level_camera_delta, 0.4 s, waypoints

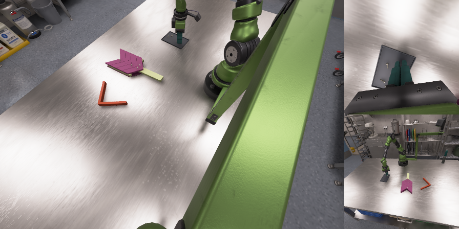R 45 495 697, 2 100 0, -6 0 -100, 6. Camera 1282, 0 92 40, 100 0 0

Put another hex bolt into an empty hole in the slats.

R455460482491539474498
